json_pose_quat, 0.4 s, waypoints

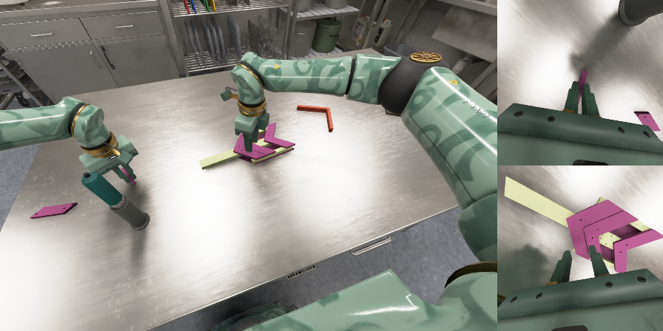R 576 -163 76, -1 -1 -100, 74 -67 0, 34. L 604 211 28, 0 0 -100, -48 88 0, 8. Base. Head -18 52. Camera 187 -24 493, 58 -19 -79, -32 -95 0
{"right": {"position": [0.576, -0.163, 0.076], "rotation": [0.004, 0.915, 0.404, -0.006], "gripper": 0.034}, "left": {"position": [0.604, 0.211, 0.028], "rotation": [0.001, 0.249, -0.968, -0.001], "gripper": 0.008}, "base": [0.000, 0.000, 0.000], "head": [-0.321, 0.906]}

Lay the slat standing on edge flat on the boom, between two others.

{"right": {"position": [0.552, -0.133, 0.106], "rotation": [-0.144, 0.944, 0.294, 0.037], "gripper": 0.046}, "left": {"position": [0.602, 0.205, 0.064], "rotation": [0.005, 0.290, -0.957, 0.007], "gripper": 0.000}, "head": [-0.319, 0.906]}
